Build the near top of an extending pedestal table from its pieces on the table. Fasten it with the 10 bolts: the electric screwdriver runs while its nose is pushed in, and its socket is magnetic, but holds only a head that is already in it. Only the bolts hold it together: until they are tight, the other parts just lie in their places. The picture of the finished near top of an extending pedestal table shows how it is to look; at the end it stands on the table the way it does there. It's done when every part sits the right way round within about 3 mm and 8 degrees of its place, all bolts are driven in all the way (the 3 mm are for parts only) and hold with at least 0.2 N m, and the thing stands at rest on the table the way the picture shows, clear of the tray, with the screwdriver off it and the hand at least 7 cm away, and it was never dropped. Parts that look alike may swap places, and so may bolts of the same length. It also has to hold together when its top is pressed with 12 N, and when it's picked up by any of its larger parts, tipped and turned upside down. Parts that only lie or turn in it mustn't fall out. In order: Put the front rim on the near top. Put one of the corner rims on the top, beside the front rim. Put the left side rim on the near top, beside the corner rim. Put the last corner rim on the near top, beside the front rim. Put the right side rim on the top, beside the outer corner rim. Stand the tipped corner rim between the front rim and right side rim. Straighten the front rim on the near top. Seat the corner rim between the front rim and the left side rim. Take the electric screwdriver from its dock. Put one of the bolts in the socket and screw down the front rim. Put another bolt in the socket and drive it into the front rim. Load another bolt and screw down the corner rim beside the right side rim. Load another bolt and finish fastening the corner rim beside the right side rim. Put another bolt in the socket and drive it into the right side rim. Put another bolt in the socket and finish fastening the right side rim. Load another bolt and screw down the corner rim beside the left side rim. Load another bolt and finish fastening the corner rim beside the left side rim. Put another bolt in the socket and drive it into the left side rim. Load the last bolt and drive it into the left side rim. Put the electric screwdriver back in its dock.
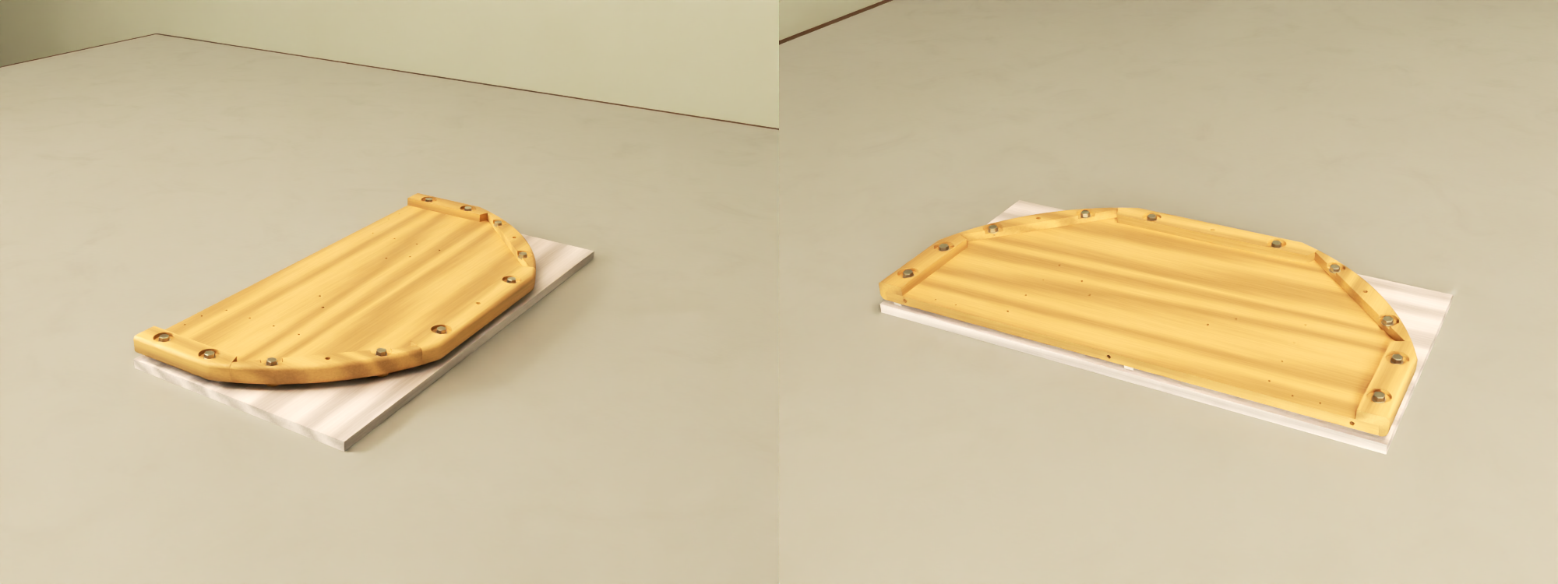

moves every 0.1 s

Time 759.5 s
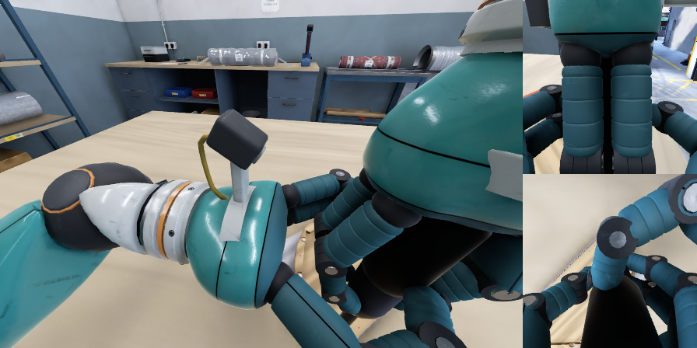C536 R517538260493600495403495522020t500482645i512520646m488518646e596477257 L520528260598500478478500402028t500525629i512479630m488481630e412549222 E512536

R501503501t500513495
hold
R501503501 L499501501
hold
hold
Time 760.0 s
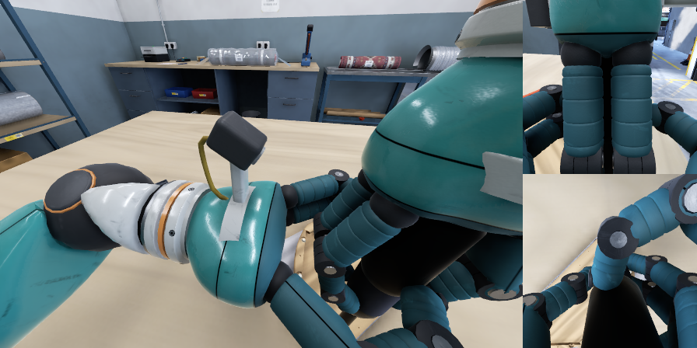C536 R517538261493600495403494522019t500482645i512520646m488518646e595477257 L520528260598500478478500402028t500525629i512479630m488481630e412549222 E512536

hold
hold
R501503500 L500501500
L499502500
hold
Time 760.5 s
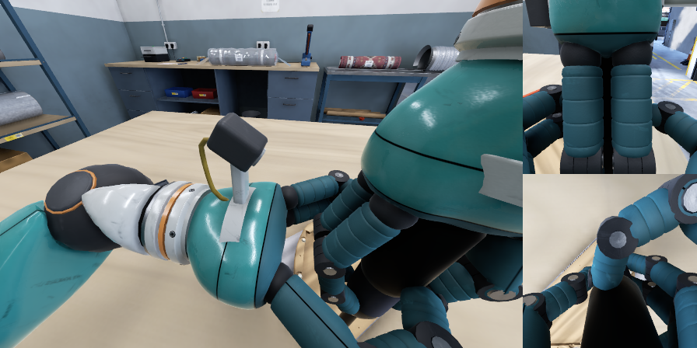C536 R517538260493600495403494522019t500482645i512520646m488518646e595477257 L520529260598500478478500402028t500525629i512479630m488481630e412549222 E512536

L499502500
hold
L499502501
R501503501
hold
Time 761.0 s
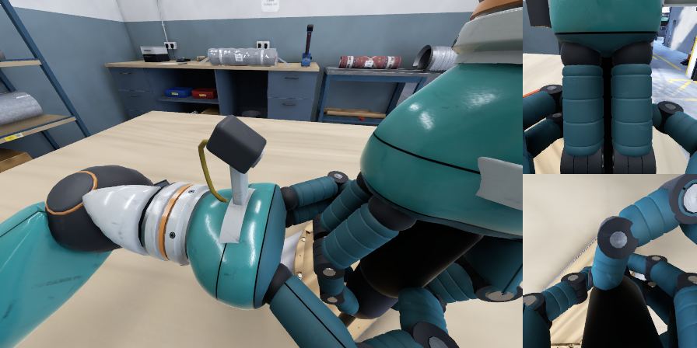C536 R517539261493600495403495522019t500482645i512520646m488518646e595477257 L520529260598500478478500402028t500525629i512479630m488481630e412549222 E512536

hold
R502502500
hold
R501503500
hold
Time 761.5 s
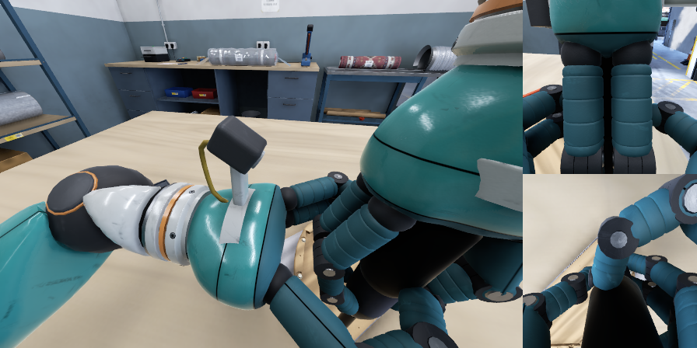C536 R517539260493600495402495522020t500482645i512520646m488518646e595477257 L520529260598500478478500402028t500525630i512479630m488481630e412549222 E512536

hold
Lt500490495
hold
hold
hold
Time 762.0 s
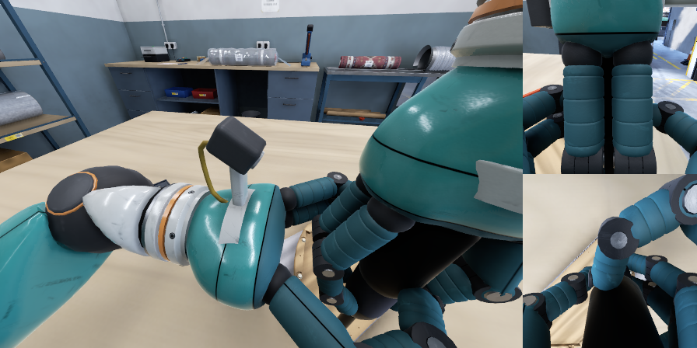C536 R517539260493600495402494522020t500482645i512520646m488518646e595477257 L520529260598500478478500402028t500525630i512480630m488481630e412549222 E512536

Lt500491496
hold
hold
hold
hold
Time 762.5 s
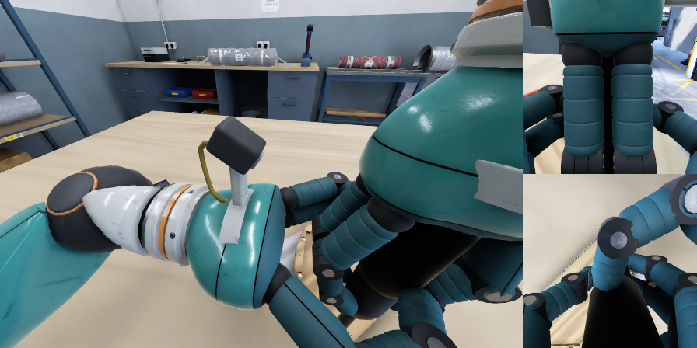C536 R517539260493600495403494522020t500482645i512520646m488518646e595477257 L520529260598500478478500402028t500525630i512480630m488481630e412549222 E512536

hold
hold
hold
hold
hold
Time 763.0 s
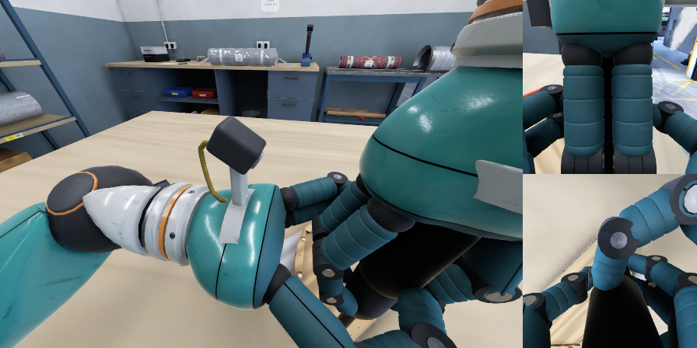C536 R517539260493600495403494522020t500482645i512520646m488518646e595477257 L520529260598500478478500402027t500525630i512480630m488481630e412549222 E512536

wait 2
Rt500515494i500485495m500490497 Lt500490495i500509496m500508497
R502502500t500524488i500477491m500482494 Lt500484492i500514494m500512495
R502501500t500529484i500473488m500478491 L500500501i500514493m500513494
R502500500 L500499500t500493497i500506498m500505498
R502500500m500478491 L500499500t500501500i500499500m500499500
R503500500501500501500 L496499501500500502500t500502500i500498500m500498500
R506500499501500503500 L491500502501500503500t500501500i500500499m500500499
